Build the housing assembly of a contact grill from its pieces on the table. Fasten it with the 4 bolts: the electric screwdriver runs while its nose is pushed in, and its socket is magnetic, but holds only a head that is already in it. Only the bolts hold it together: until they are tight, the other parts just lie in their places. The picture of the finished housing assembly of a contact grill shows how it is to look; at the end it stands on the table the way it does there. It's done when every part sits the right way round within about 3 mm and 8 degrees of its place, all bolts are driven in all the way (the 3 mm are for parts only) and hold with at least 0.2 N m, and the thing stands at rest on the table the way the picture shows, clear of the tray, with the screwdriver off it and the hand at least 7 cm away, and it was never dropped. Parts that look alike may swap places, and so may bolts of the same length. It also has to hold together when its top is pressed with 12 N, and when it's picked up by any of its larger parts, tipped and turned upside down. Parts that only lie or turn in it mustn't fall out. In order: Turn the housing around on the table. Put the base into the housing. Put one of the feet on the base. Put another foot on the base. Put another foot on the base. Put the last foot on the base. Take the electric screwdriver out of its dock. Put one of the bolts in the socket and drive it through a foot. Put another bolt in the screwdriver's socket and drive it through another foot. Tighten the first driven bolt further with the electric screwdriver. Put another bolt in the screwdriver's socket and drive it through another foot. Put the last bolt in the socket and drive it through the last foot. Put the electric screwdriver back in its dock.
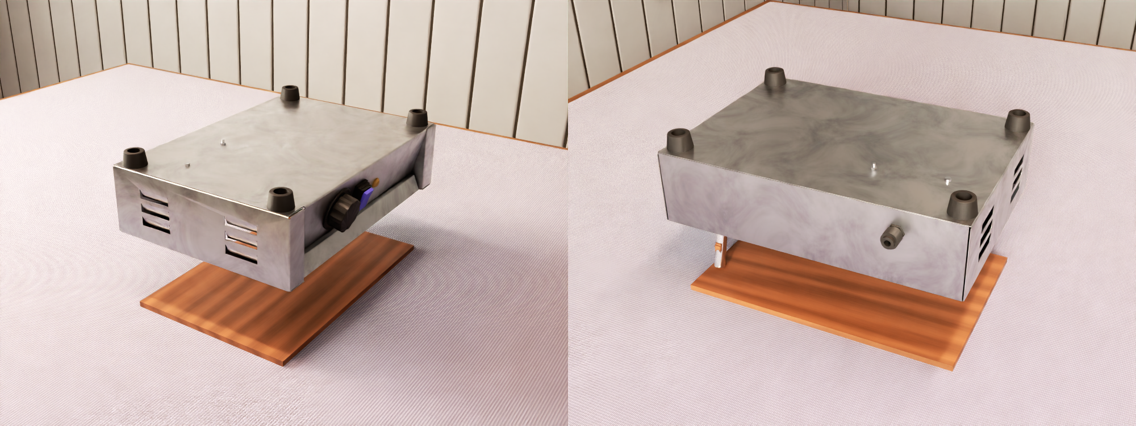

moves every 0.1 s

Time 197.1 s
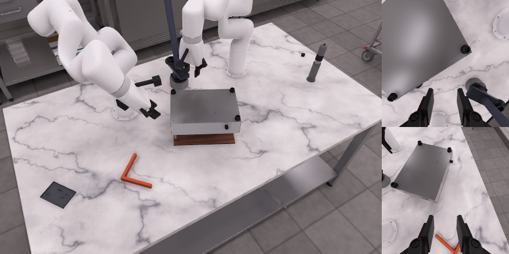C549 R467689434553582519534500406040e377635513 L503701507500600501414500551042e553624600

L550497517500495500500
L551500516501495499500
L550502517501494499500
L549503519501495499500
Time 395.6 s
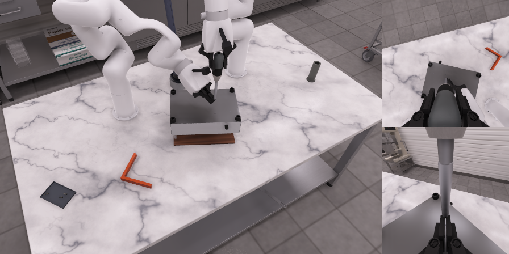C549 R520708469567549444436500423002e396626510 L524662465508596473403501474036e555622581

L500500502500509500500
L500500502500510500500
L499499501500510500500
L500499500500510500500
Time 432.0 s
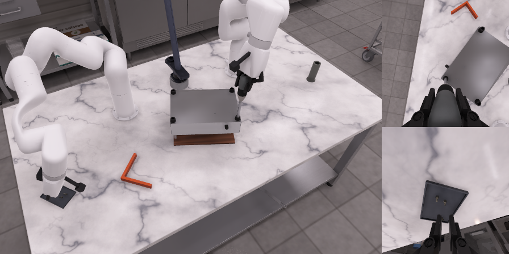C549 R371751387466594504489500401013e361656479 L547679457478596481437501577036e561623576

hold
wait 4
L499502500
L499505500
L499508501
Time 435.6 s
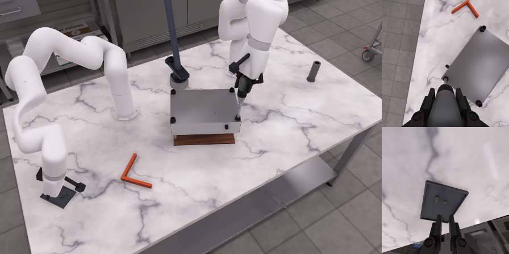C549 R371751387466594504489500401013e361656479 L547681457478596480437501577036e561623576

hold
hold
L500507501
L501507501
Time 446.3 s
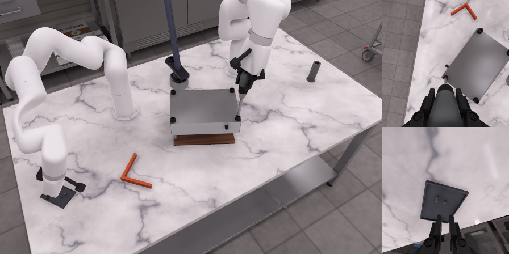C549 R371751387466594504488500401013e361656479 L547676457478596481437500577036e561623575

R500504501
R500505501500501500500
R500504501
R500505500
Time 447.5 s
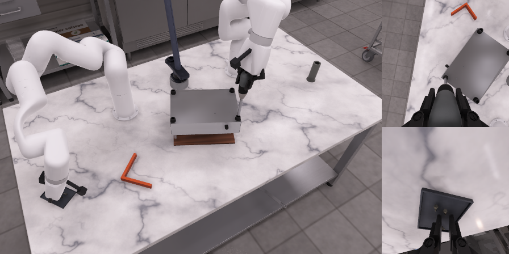C549 R371757387466594504487500401013e360658478 L547676457478596481437500577036e561623575

R500502500
R500502500
R500503501
hold
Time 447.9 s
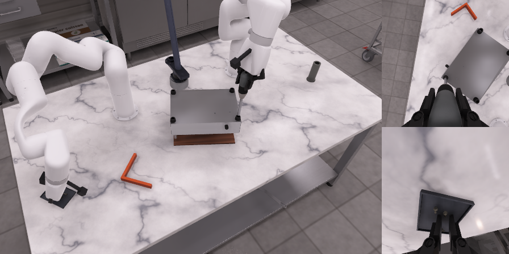C549 R371758387466594504487500401013e360658477 L547676457478596481437500577036e561623575

R500501500
R500501500
R500502500
R500500500
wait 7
R500501500
hold
R500502500
R500502500500500500493
R500502500500500500493
R500502500500500500493
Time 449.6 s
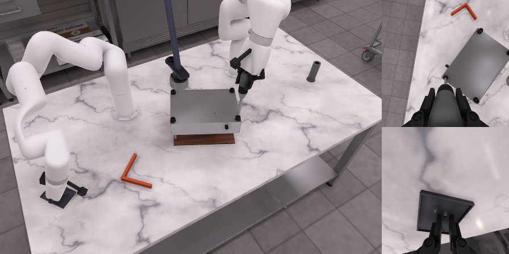C549 R371758387466594504487500401013e360659477 L547676457478596481437500577036e561623575

hold
R500501500500500500492
hold
hold
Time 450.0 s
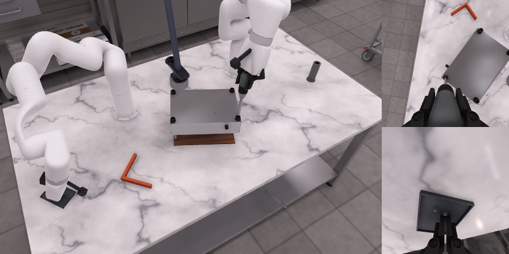C549 R371758387466594504487500401003e360659477 L547676457478596481437500577036e561623575

hold
R500502500
hold
hold
R500501501
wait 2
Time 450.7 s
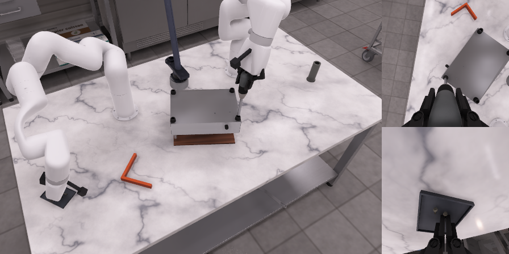C549 R371758387466594504487500401002e360659477 L547676457478596481437500577036e561623575

hold
R500501500
hold
Re506492498
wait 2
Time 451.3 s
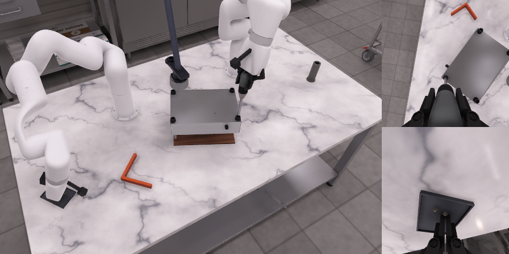C549 R371758387466594504487500401002e362657477 L547676457478596481437500577036e561623575

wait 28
R501500501
R504498503500499498500 L499498500500498500500
R510493505499498495500 L498497501500495500500
R519485509499497492500 L495495502500492500500
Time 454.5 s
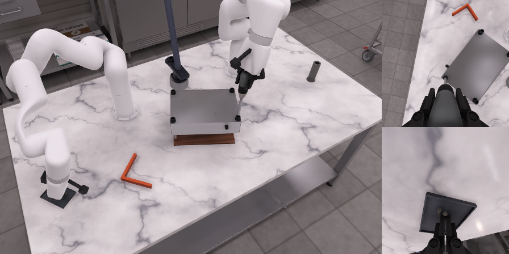C549 R373757389469595504488500401002e361656479 L547676457478596481434500575036e561623576

R529479513499495490500 L493493502500489500500
R535476517499494488500 L491491502500486500500
R536475517499494487500 L489489503500484499500
R539474517500494487500 L488488505500483499500
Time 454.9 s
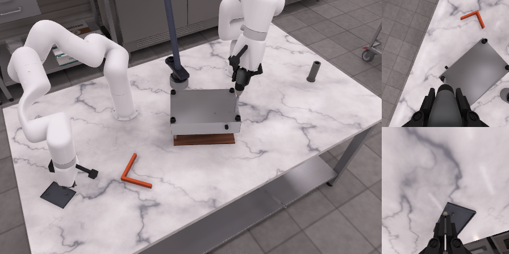C549 R387748395485599500497499400002e360652490 L543673458483596477420500560036e559622579

R541474518500495487500e494503521 L488488506499484500500
R543475520501495488500 L489488505499483500500
R542477521501495488500 L488489505500483500500
R544478521501495488500e493509514 L486488506500483500500
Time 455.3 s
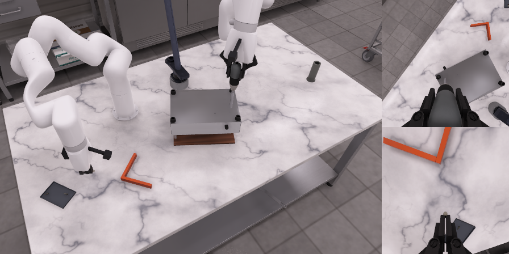C549 R403738403500600500504500400002e358653498 L539669460489596473409501541036e558622582

R542480520501495489500 L486487506500483500500
R544479519501495489500 L486488506500483500500
R545478519501495489500e493511502 L487489506500483500500
R543478520502495488500 L487491505500484500500
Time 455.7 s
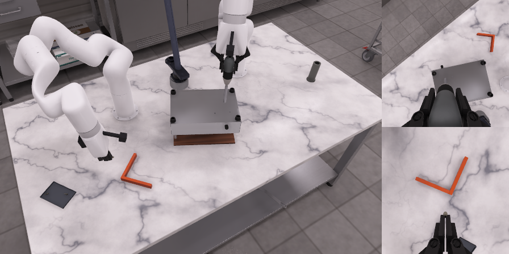C549 R423728413518598501512499401002e355657502 L532663462497596471401501513036e556622584

R544479522502495488500 L486493505501484500500
R544481520502495489500 L486496505501483500500
R545483520502495489500e494511490 L488497505500483500500
R542485520503495489500 L490500505500486500500
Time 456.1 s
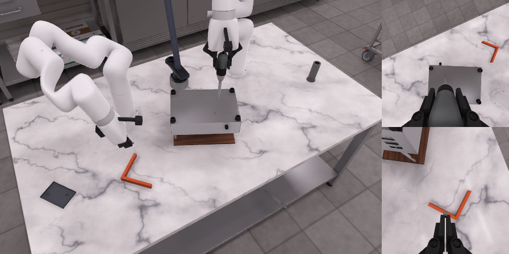C549 R442720422533594506519500402002e353661500 L527661464504596472401501488036e556622582

R541486522503495489500 L492501504500488500500
R543487525502495489500e495512489 L496501502500491500500
R543488526502495489500 L498500501500495500500
R546488526503495489500
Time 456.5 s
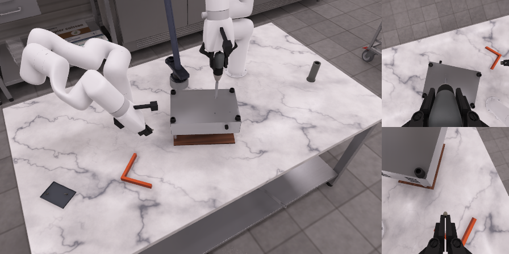C549 R461714433547587513527500404002e351666495 L524662466508596473403501474036e556622581

R546488523503495489500e501507477 L499500501500499500500
R547490523503495489500
R546492523503495489500
R547494523504495488500e507506468 L501499500
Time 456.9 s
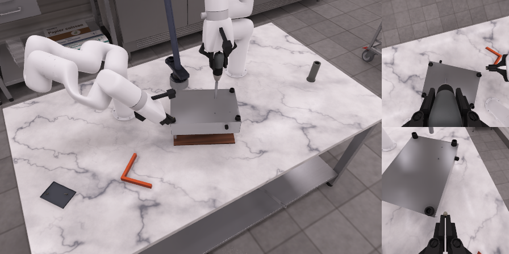C549 R480709443558579521534500406002e353667484 L524662466509596473404501473036e555622582

R548497523504495488500
R545499522504495489500
R543501522504495489500
R542505521504496489500e519507463
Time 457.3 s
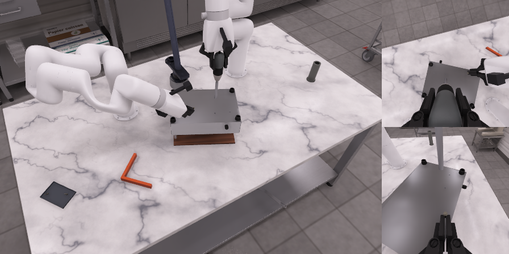C549 R500708454568567531542500409002e359668469 L524662466508596473404501473036e555622582

R542509521504496489500
R537511519504496490500
R528511514503497492500
R521510511503498494500
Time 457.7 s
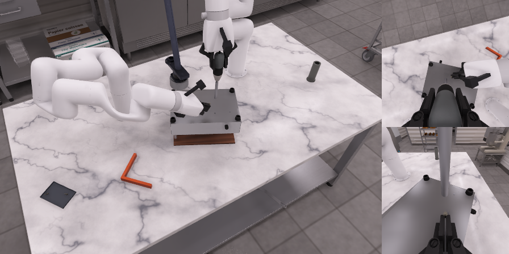C549 R516712462573555540548500412002e369672454 L524662466508596473404501473036e555622582

R515509507502498495500
R510507503501499496500
R506505501
R502502500500500499500
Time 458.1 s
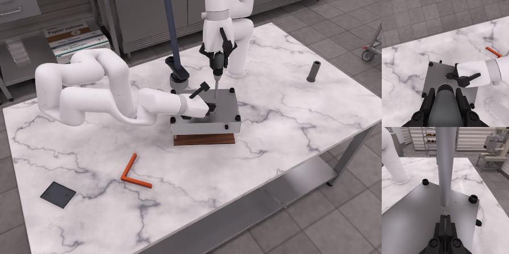C549 R521715465576549543550499413002e374674449 L524662466508596473404501473036e555622582

R500501500
hold
hold
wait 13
R500499500
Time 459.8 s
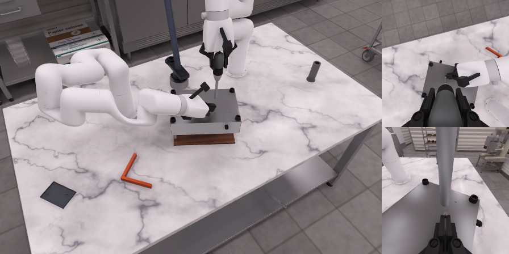C549 R521715465576549543550499413002e373674449 L524662466508596473404501473036e555622582

R500497500
R500496500
R500496499
R500495499
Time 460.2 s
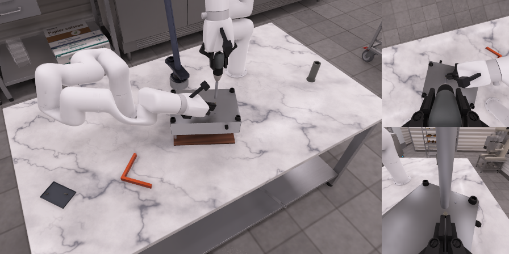C549 R521714465576549543550499413002e373674449 L524662466508596473404501473036e555622582

R500495500
R500495500
R500495499
R500494499
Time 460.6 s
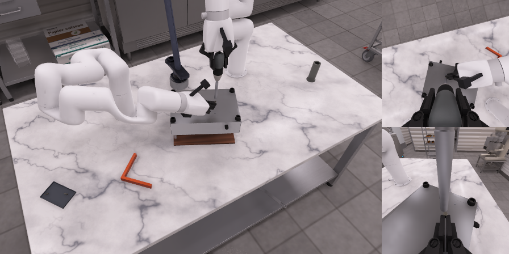C549 R521712464576549543550499413002e373674450 L524662466508596473404501473036e555622582

R501495500
R501495500
R501494500
R500495499
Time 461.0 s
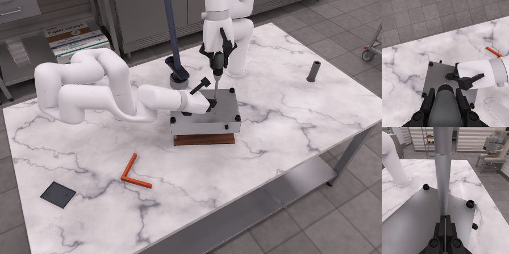C549 R521709464576549543550499413002e373674450 L524662466508596473404501473036e555622582

R500497499
hold
R500499501
R499499501
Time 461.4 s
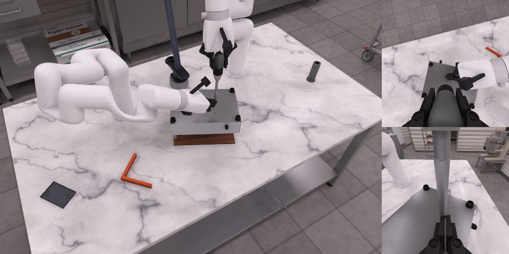C549 R521708464576549543550499413002e373674450 L524662466508596473404501473036e555622582

hold
R499498500
hold
R500500500
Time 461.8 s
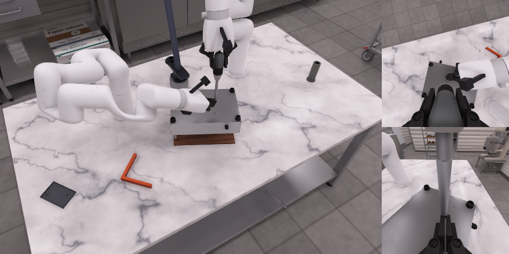C549 R521708464576549543550499413002e372674450 L524662466508596473404501473036e555622582

hold
R500500500
hold
hold
hold
hold
hold
hold
R500499500
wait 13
L500499499
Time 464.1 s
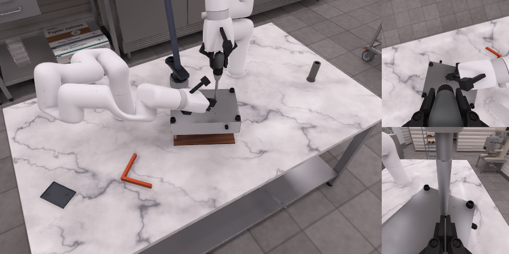C549 R521708464576549543550499413002e372673450 L524662466508596473404501473036e555622582

hold
R499499500 L500499499
hold
L501498500
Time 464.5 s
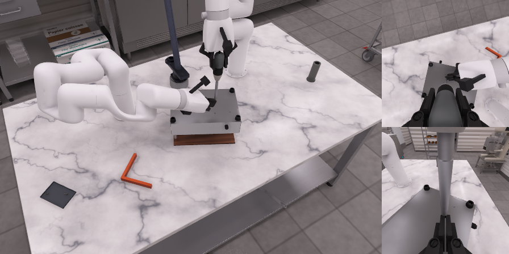C549 R521708464576549543550499413002e372674450 L524662465508596473404501473036e556622581

L501499501
L500499501
L499499500
L499498499
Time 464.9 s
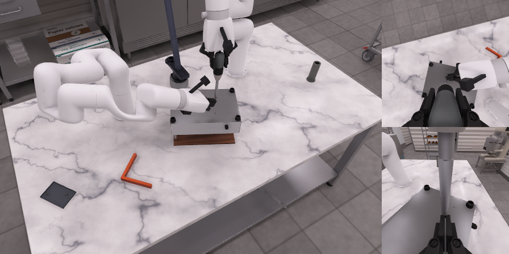C549 R521708464576549543550499413002e372674450 L524662466508596473404501473036e556622581

L499498499
hold
L500499500
L501499500
L502499501
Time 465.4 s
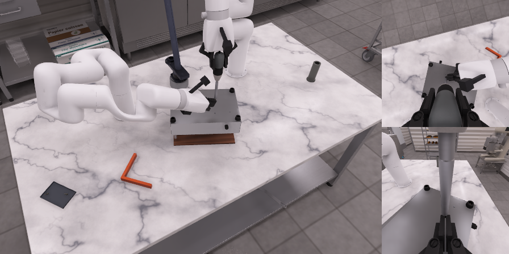C549 R521708464576549543550499413002e372674450 L524662465508596473404501474036e556622581

L501499501
hold
L498499500
hold
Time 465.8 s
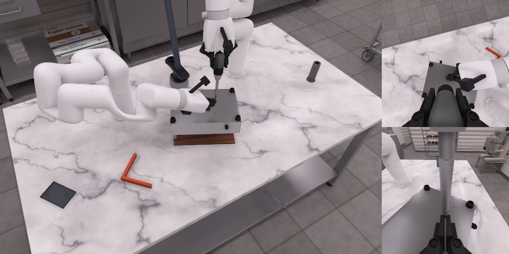C549 R521708464576549543550499413002e372674450 L524662465508596473404501473036e556622581

L499499500
hold
hold
L501499500
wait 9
L499500500
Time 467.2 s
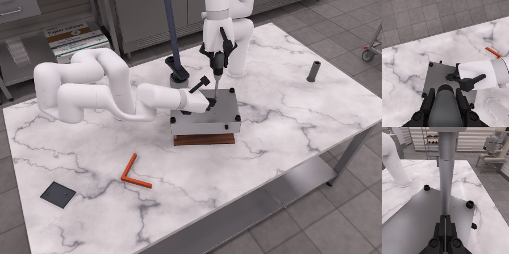C549 R521708464576549543550499413002e372674450 L524662465508596473404501473036e556622581

hold
hold
hold
L501500500
hold
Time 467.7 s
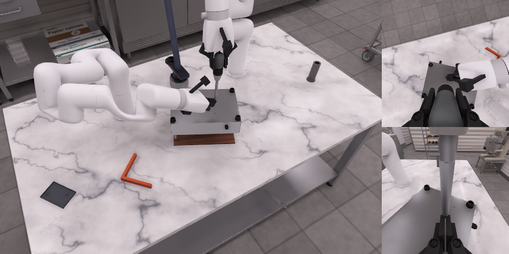C549 R521708464576549543550499413002e372674450 L524662465508596473404501474036e556622581

L501500501
L499500501
L498499502
hold
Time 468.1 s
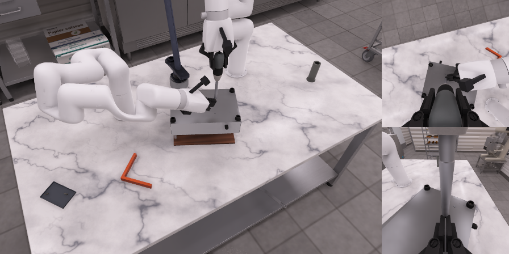C549 R521708464576549543550499413002e372674450 L524662466509596472404501473036e555622582

L499499500
L500500499
L501500498
hold
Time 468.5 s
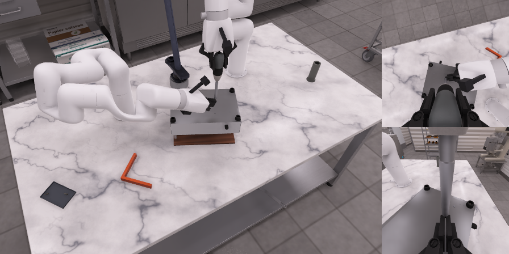C549 R521708464576549543550499413002e372674450 L524662465509596473404501474036e556622581

L501500500
L500499502
L500499503
hold
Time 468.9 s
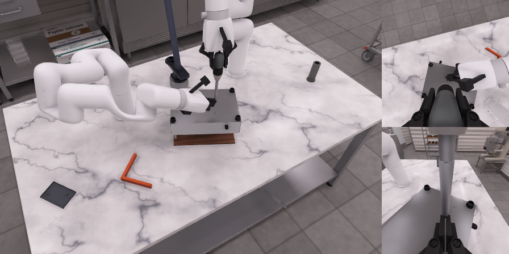C549 R521708464576549543550499413002e372674450 L524662466508596472404501473036e555622582

hold
L499500499
hold
L500499500
